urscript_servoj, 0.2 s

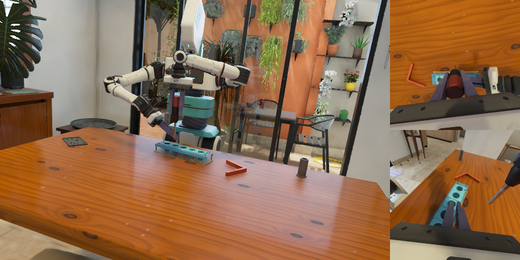R joints 67 36 -91 102 -68 38 -58, 389 68 105, -13 80 -58, 98 18 3, 8. L joints 96 24 -82 87 -85 102 65, 485 97 250, -1 1 -100, 2 -100 -1, 35. Torso joints 351. Base. Camera 1725 634 500, -92 -32 -23, -35 93 10
servoj([1.1754, 0.6225, -1.5859, 1.7719, -1.1913, 0.6671, -1.0074]) # right
rq_move(239) # right
servoj([1.6799, 0.4201, -1.4267, 1.5162, -1.4779, 1.7760, 1.1333]) # left
rq_move(185) # left
set_torso([0.351])
set_base([0.000, 0.000, 0.0000])

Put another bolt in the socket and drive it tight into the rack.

servoj([1.2194, 0.7167, -1.6024, 1.7844, -1.1771, 0.7564, -1.0606]) # right
rq_move(237) # right
servoj([1.7014, 0.3030, -1.4283, 1.3630, -1.4891, 1.7769, 1.0974]) # left
rq_move(255) # left
set_torso([0.355])
set_base([0.000, 0.000, 0.0002])
